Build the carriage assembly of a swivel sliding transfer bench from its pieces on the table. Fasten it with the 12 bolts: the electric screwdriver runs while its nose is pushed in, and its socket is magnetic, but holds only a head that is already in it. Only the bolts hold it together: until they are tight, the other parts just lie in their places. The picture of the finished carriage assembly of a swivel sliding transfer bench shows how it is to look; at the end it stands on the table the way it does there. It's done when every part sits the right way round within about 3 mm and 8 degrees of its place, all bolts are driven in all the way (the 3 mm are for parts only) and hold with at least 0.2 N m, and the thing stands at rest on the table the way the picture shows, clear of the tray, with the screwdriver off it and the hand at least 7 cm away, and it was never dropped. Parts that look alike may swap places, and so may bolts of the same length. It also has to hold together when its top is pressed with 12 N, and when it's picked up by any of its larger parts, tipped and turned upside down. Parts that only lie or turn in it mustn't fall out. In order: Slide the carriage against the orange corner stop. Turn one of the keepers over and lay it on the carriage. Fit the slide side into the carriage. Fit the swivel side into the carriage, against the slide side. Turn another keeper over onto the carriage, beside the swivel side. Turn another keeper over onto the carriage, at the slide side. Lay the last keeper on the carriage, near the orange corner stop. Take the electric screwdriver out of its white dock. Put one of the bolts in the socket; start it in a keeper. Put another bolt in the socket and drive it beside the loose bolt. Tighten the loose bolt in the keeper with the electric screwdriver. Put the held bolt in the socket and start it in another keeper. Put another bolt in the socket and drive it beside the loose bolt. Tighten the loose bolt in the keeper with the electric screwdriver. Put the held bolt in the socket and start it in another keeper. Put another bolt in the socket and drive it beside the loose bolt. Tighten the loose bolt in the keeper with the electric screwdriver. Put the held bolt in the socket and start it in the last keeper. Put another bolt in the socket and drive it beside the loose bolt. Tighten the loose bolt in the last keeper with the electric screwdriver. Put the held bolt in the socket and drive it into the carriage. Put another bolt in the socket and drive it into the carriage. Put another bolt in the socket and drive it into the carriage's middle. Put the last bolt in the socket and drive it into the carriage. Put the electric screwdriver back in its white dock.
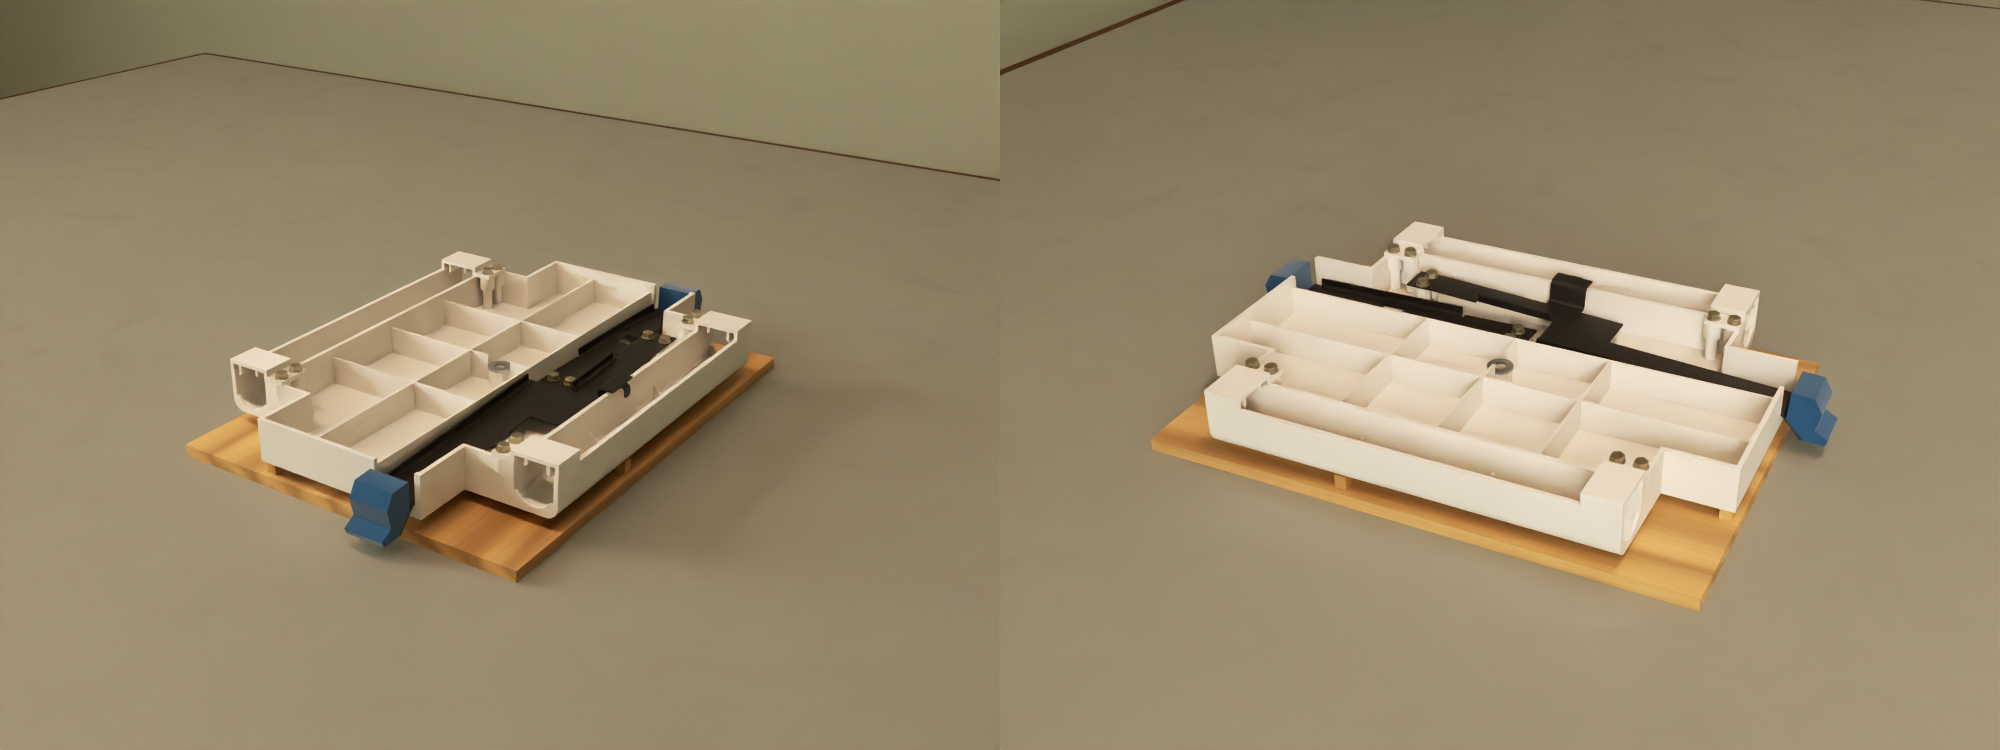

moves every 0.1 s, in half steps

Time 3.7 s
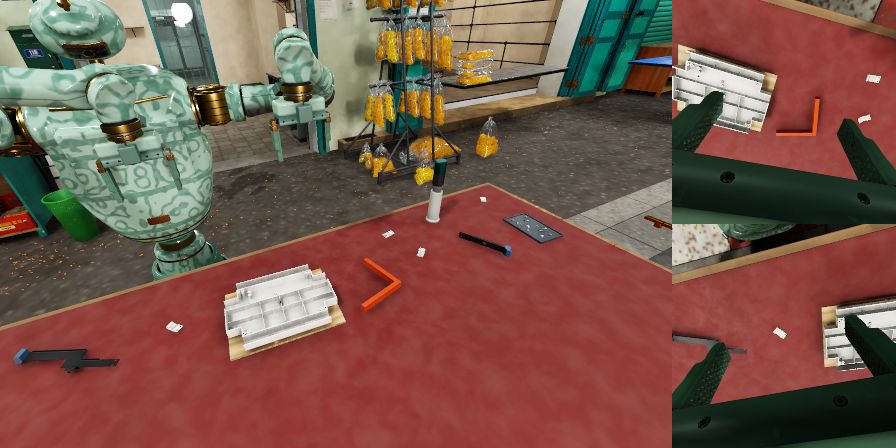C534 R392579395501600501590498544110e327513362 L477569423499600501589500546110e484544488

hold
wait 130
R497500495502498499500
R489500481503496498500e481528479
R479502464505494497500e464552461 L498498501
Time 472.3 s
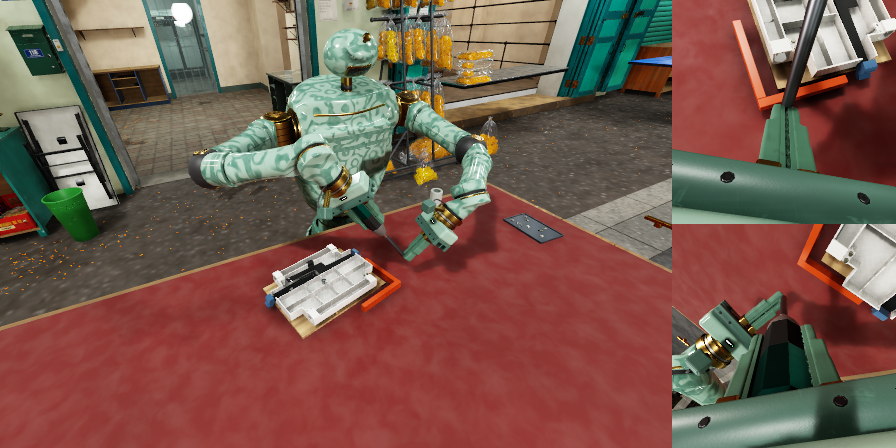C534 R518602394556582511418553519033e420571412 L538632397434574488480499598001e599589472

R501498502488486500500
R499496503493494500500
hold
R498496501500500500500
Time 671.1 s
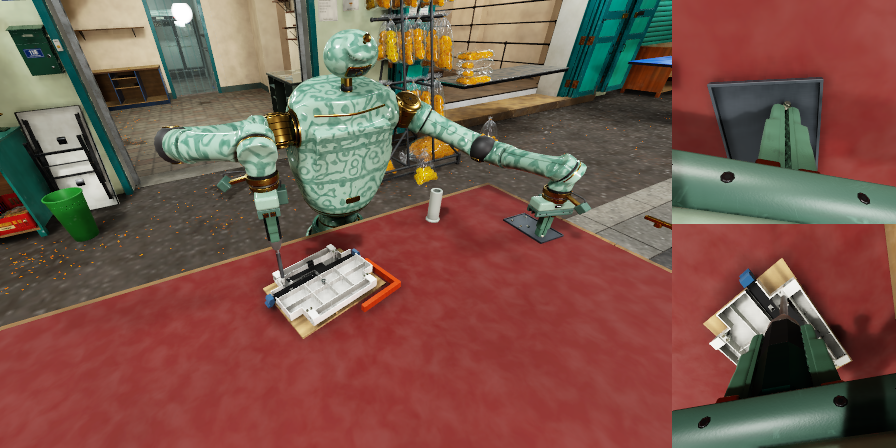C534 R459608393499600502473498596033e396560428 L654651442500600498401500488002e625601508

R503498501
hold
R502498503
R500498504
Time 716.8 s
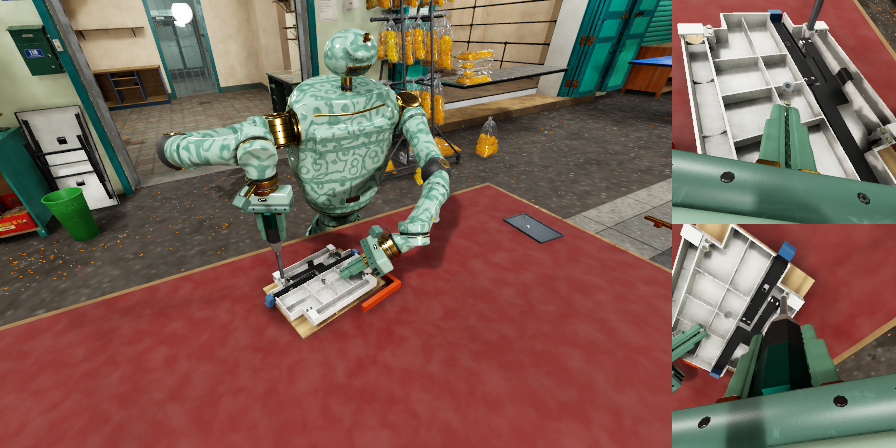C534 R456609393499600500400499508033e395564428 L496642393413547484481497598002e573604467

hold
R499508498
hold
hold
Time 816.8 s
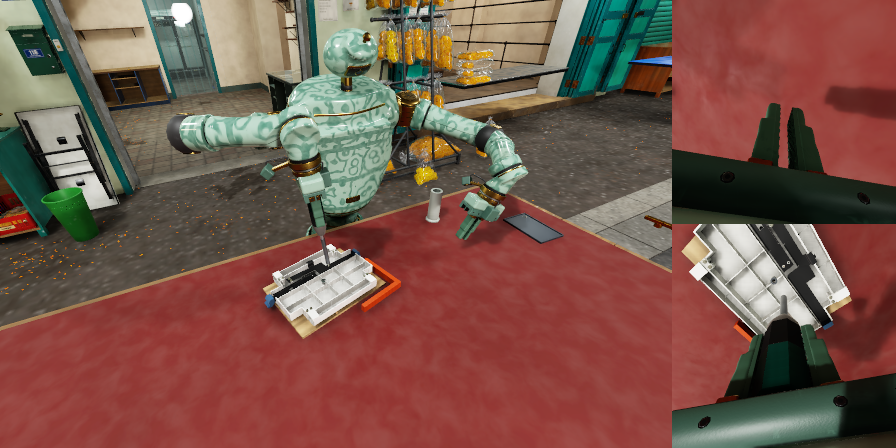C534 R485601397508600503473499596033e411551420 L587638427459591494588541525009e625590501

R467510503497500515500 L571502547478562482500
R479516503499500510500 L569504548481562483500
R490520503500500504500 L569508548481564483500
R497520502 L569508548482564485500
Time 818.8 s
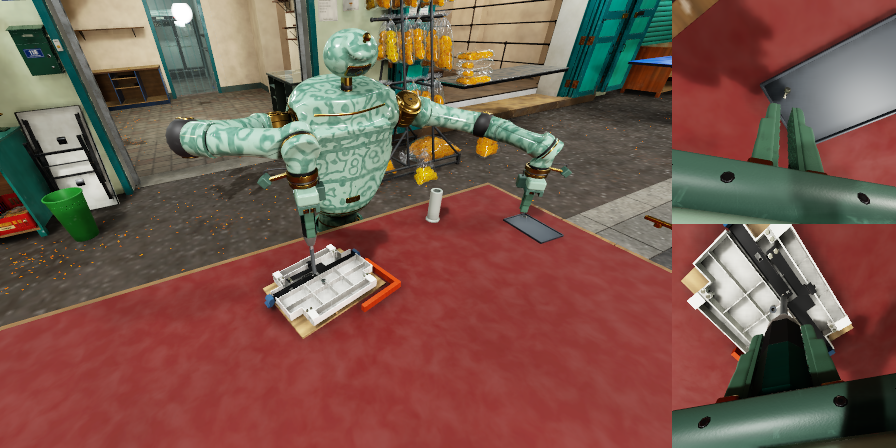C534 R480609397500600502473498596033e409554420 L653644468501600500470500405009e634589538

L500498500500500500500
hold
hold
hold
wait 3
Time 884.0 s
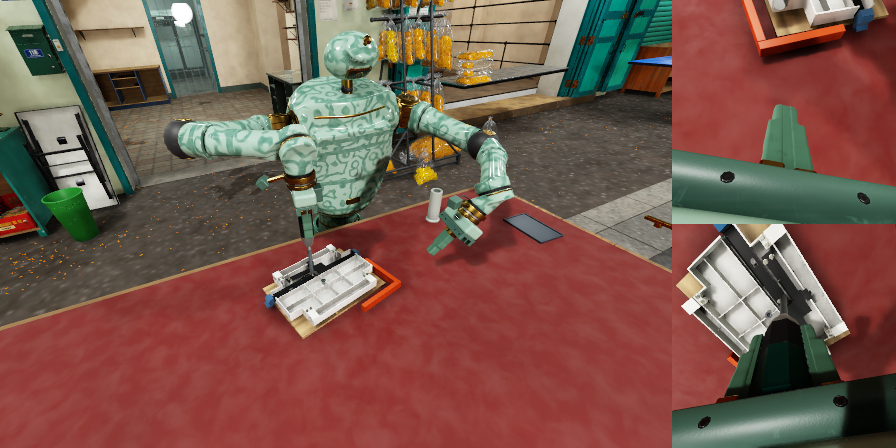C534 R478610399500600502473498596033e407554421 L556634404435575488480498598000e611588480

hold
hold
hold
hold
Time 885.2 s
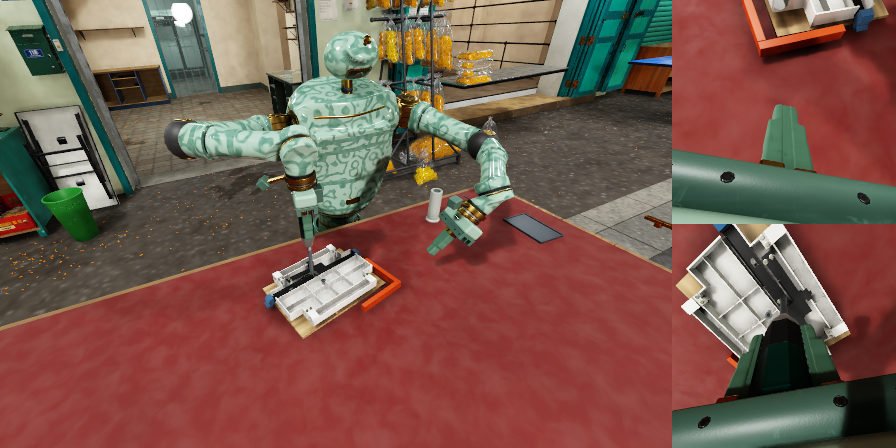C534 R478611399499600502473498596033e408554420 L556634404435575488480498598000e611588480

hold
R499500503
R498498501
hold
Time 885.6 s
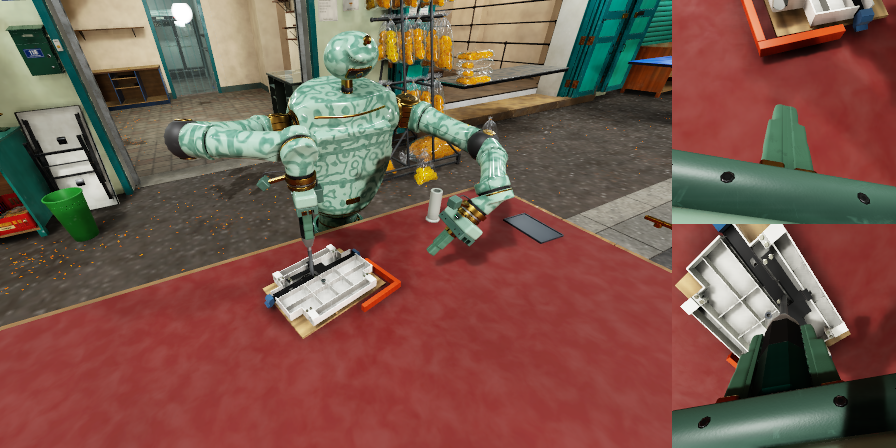C534 R478611399499600501473498596033e408555420 L556634404435575488480498598000e611588480

hold
R501498502
hold
R502498503
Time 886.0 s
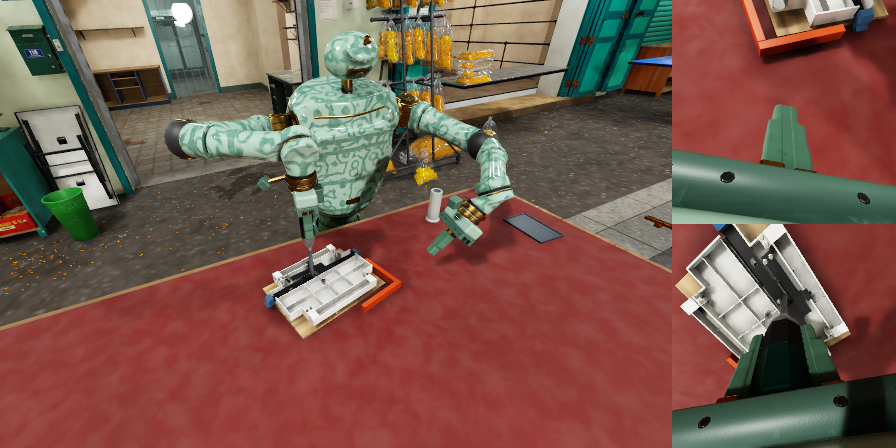C534 R478611399499600501473498596033e408554420 L556634404435575488480498598000e611588480

hold
R499498503
hold
R497496502
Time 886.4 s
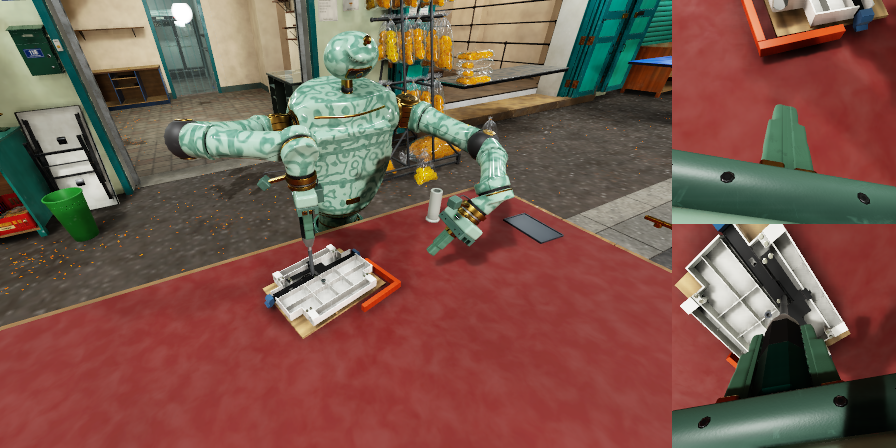C534 R478611399499600501473499596033e408554420 L556634404435575488480498598000e611588480

hold
R498498501
R497498499
R500498500
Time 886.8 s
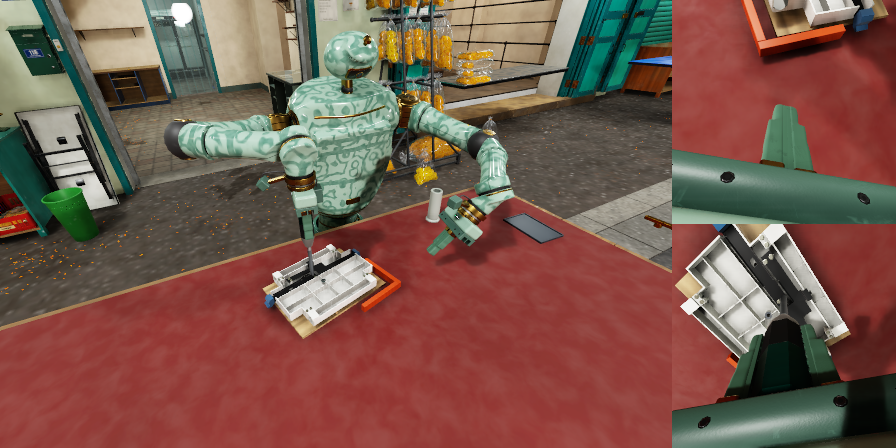C534 R478611399500600501473498596033e407555420 L556634404435575488480498598000e611588480

hold
R501498502
hold
R499498503
hold
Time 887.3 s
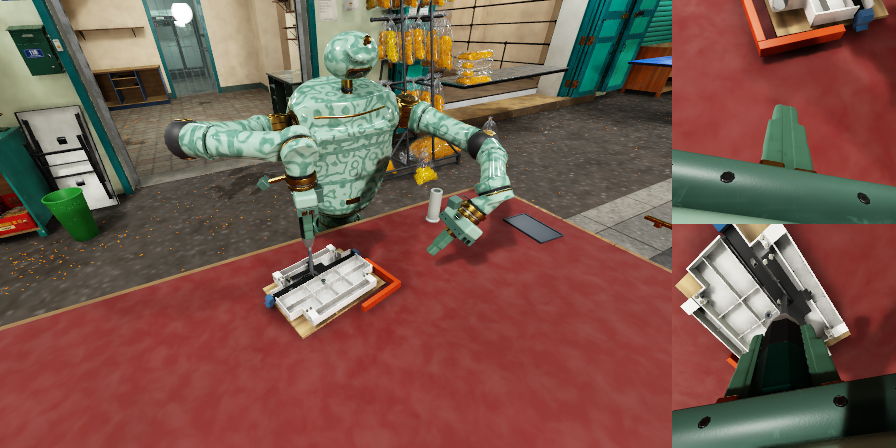C534 R478611399499600501473499596033e408554420 L556634404435575488480498598000e611588480

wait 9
R501498502
R501496502
R499496503
R499494503
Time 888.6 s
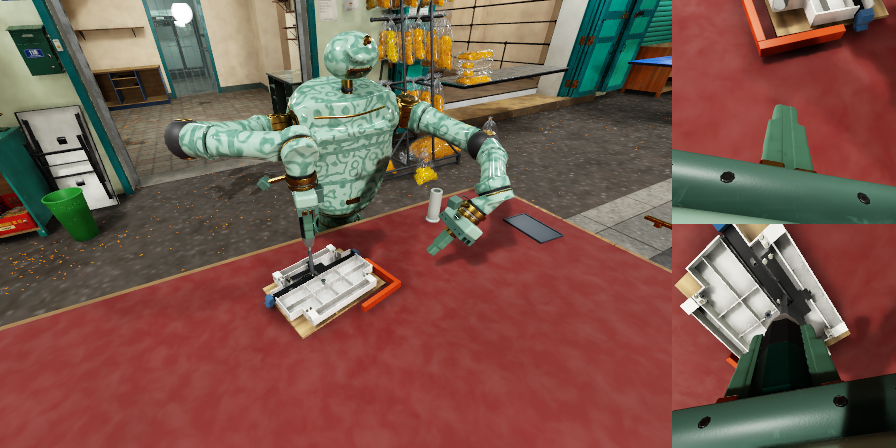C534 R478611399499600501473498596033e408554420 L556634404435575488480498598000e611588480

hold
R501494502
hold
hold
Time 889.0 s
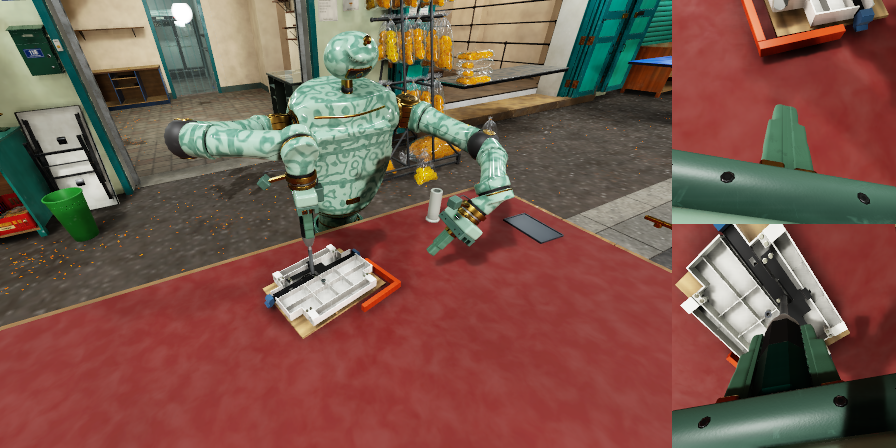C534 R478611399499600501473499596033e408554420 L556634404435575488480498598000e611588480

R499496503
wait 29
R499498503
R499500503
R501500502
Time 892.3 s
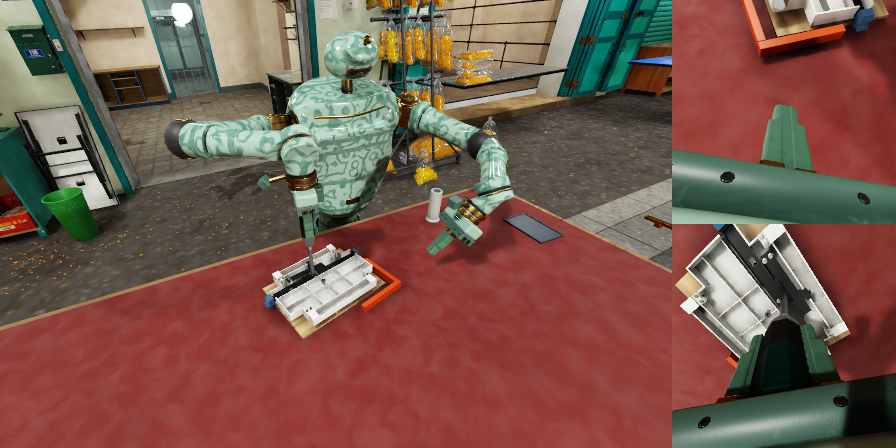C534 R478611399499600501473499596033e408554420 L556634404435575488480498598000e611588480

R500500500
R502500499
hold
hold
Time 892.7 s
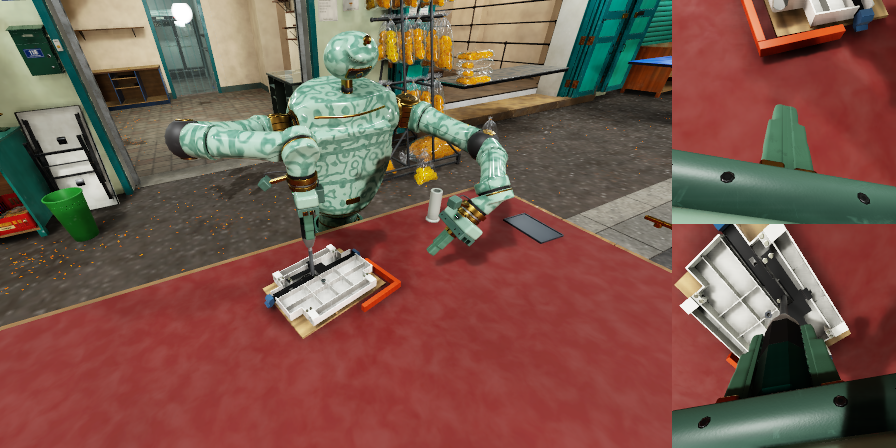C534 R478611399499600502473498596033e408554420 L556634404435575488480498598000e611588480

hold
R499498503
R499498505
R498498504
R497498502
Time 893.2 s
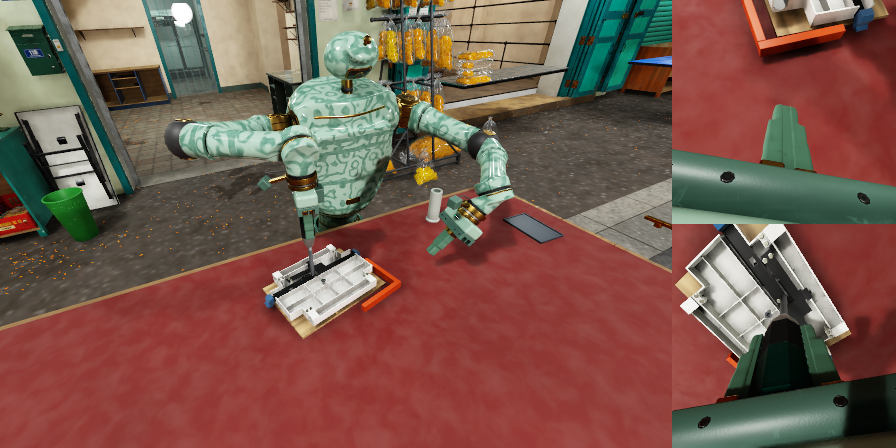C534 R478611399499600501473499596033e408555420 L556634404435575488480498598000e611588480

R496498500
R497498499
R499500498
R502500499
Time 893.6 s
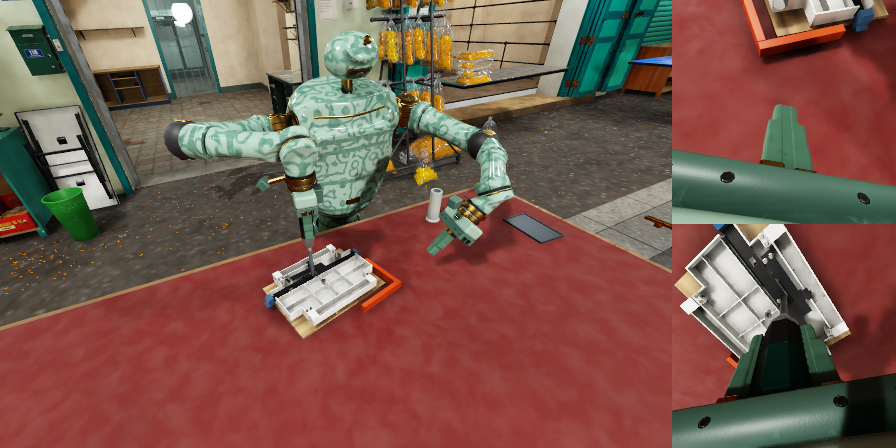C534 R478611399500600502473498596033e408555420 L556634404435575488480498598000e611588480

R502500499
hold
R501500502
R499498503
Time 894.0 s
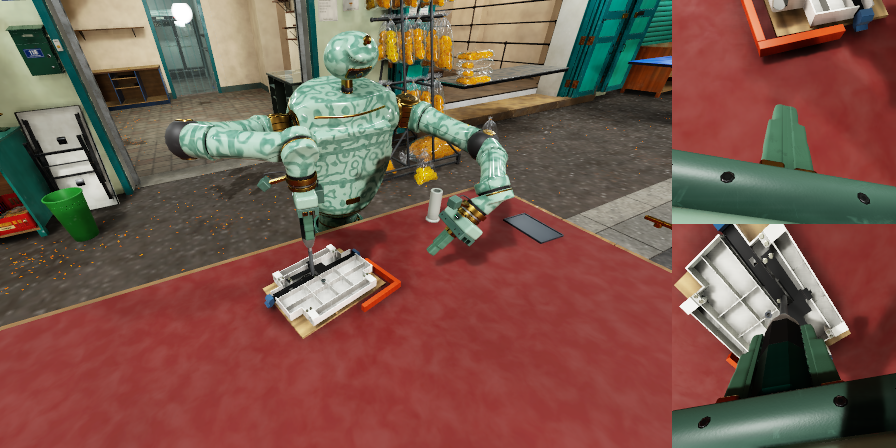C534 R478611399499600502473498596033e408555420 L556634404435575488480498598000e611588480

hold
R498500501
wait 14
R498500501
R498502501
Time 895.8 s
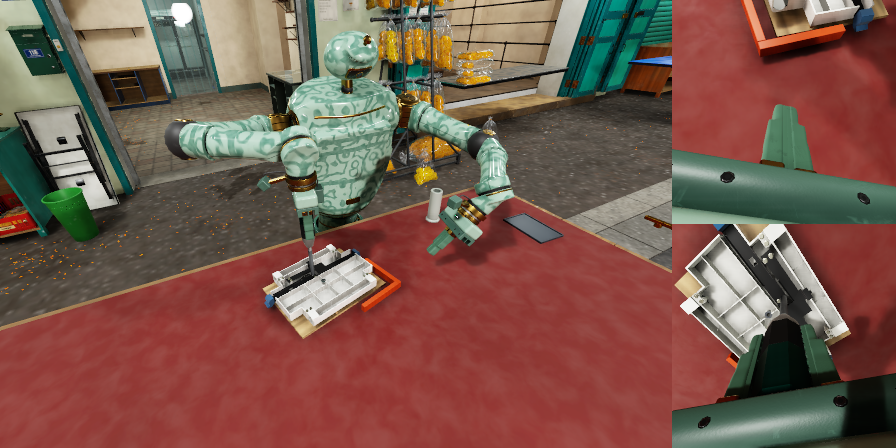C534 R478611399499600502473498596033e408555420 L556634404435575488480498598000e611588480

R498506501 L494498501
R500508500 L484498500
R500508500 L458494499499500503500
L429488497
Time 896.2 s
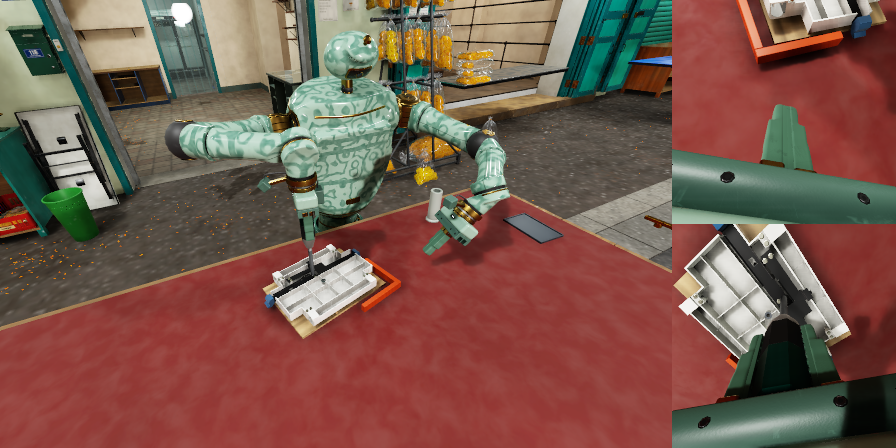C534 R478612399499600502473498596033e408555420 L551633404434574488480499598000e610588479

L410484496500500504500
L402480494499500505500
R498506501 L398480494499500505500
L395480494499500505500
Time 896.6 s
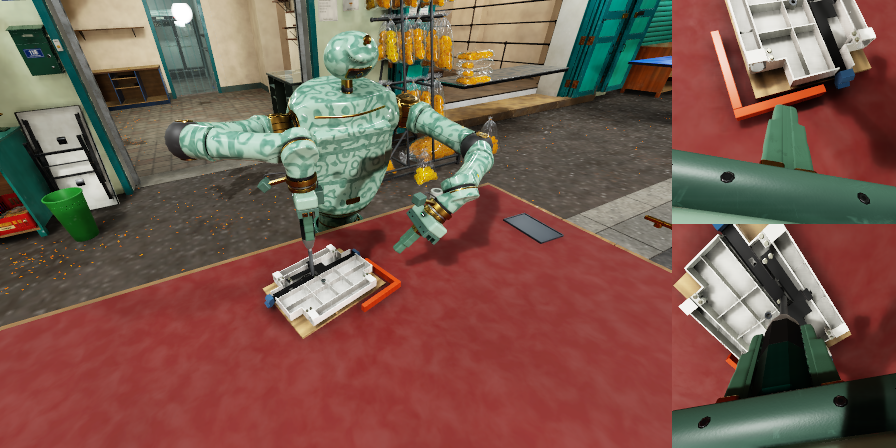C534 R478612399499600502473498596033e408555420 L530630403431572488480498598000e602587473

L396482491497500506500
R498506501 L407486491499500505500
R500508500 L427504494499500505500
L449526495
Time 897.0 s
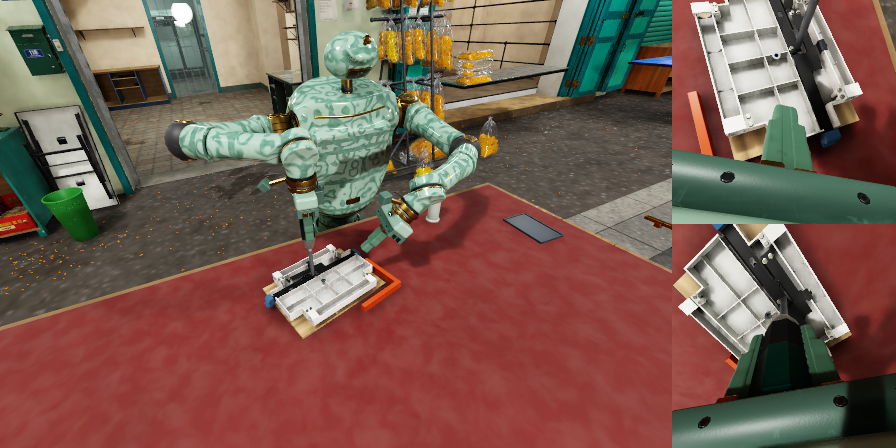C534 R478612399499600501473498596033e408555420 L510628401429569487481498598000e591588466

L467546496
R498506501 L477556497
L485550497
L492538498
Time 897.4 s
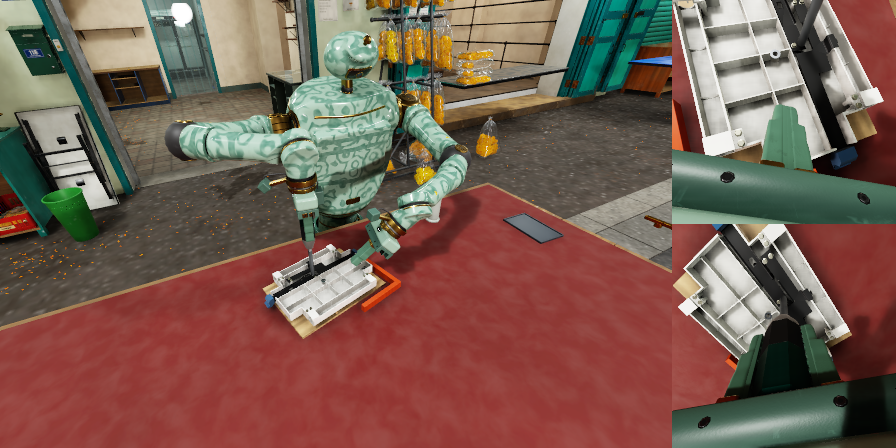C534 R478613399499600501473498596033e408555420 L504639400428568487481498598000e586594465

L497526499
L499518498
L500512500
R500508500 L500512500
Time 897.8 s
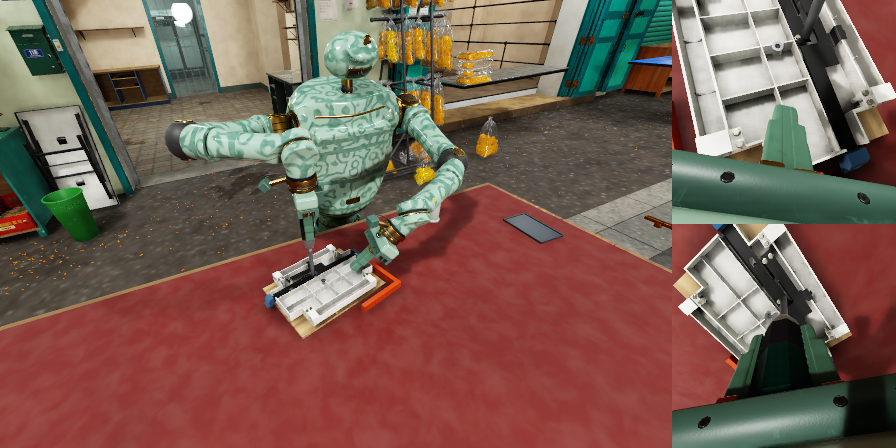C534 R478612399499600501473499596033e408555420 L503642400428568487481499598000e584597466

hold
hold
hold
R499508498
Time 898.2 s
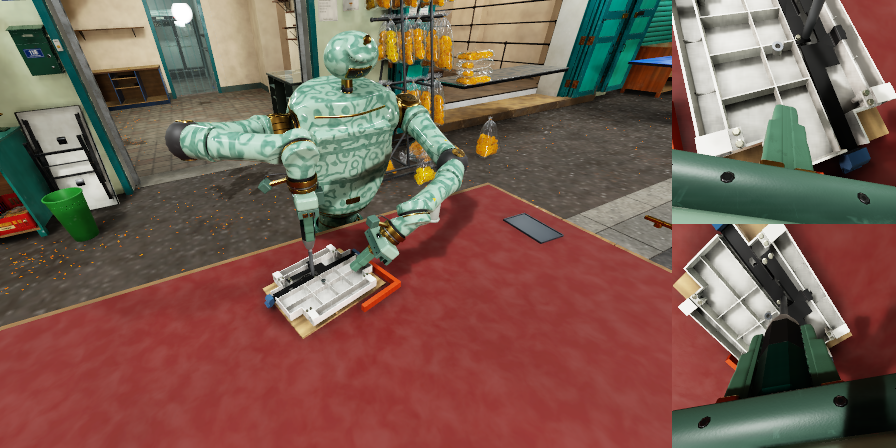C534 R478613399499600501473499596033e408555420 L503642400428568487481499598000e584597466

hold
R497506499
hold
hold
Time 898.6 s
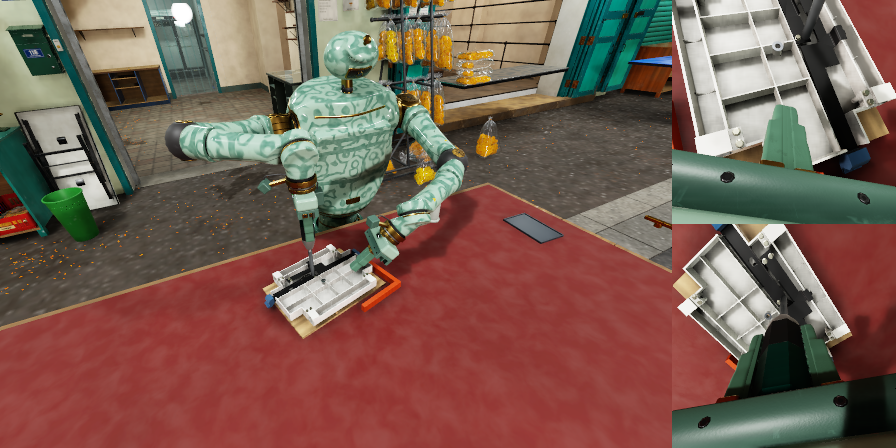C534 R478613399500600501473499596033e408556420 L503642400427568487481498598000e584597466

hold
hold
hold
hold
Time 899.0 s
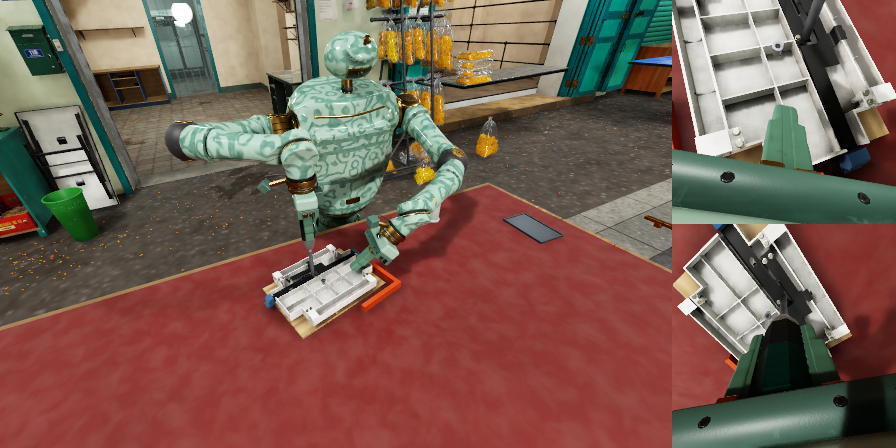C534 R478613399500600501472499596033e408556420 L503642400427568487481498598000e584597466

hold
hold
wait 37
R499504498
R497500499
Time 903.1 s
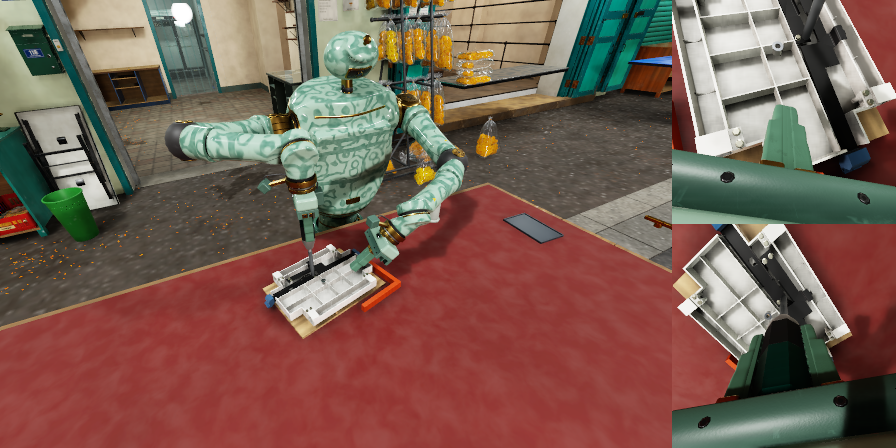C534 R478613399500600501473499596033e408556420 L503642400427568487481498598000e584597466

R497490499
R500478500
R504460502 L500508500
R510446506 L498502501501500497514
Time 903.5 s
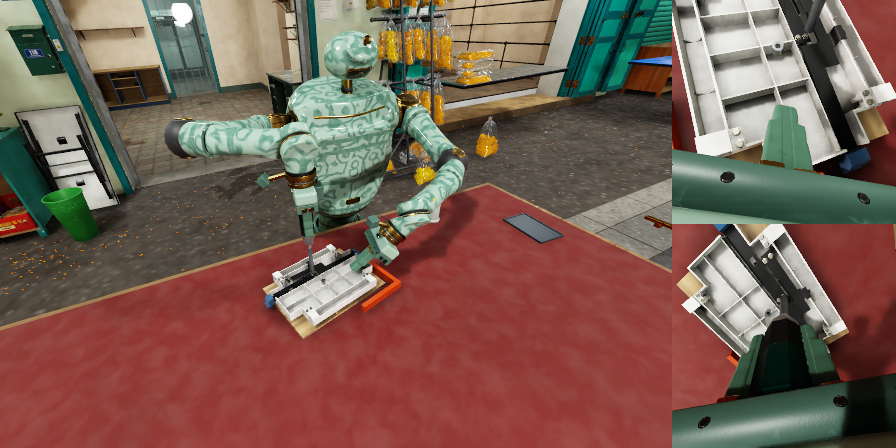C534 R478608399499600501473498596033e408553420 L503642400428568487481498598000e584597466

R523448517 L497488499501500497508
R539452531 L495472503500500500515
R555458547 L505448504
R567468556 L520436507500500500522
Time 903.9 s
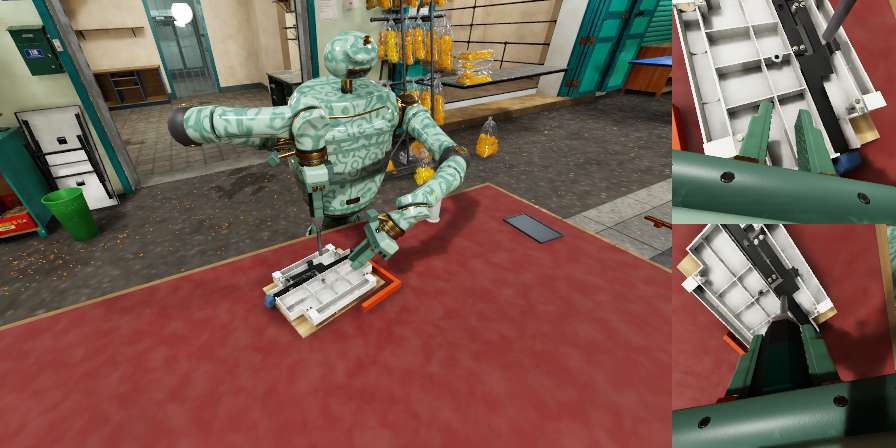C534 R486598406499600501473498596033e414546419 L503636400428568487480498598023e586593465

R575478558 L537440516e542458508
R575484558 L552452526
R574484561 L568460535
R575484563e573462499 L582466538
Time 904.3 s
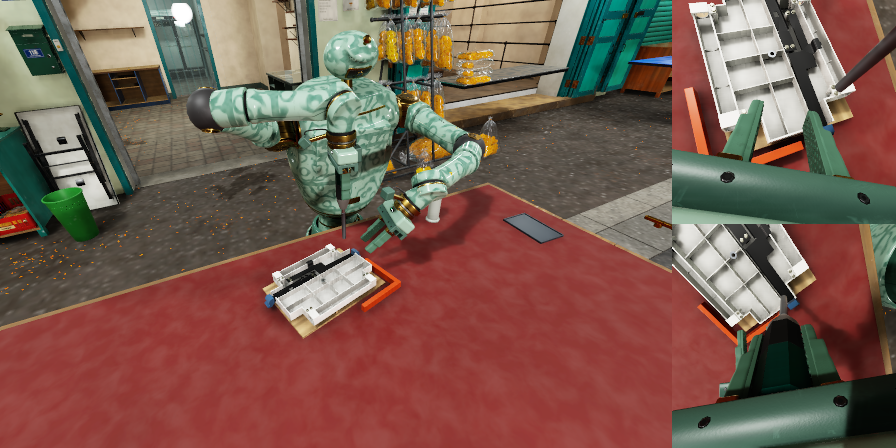C534 R503594419499600501473498596033e429537417 L515625405428568487480498598039e598586470

R577484562 L587470542
R576486560 L589468546
R574484561 L590468545
R575480563 L590468545
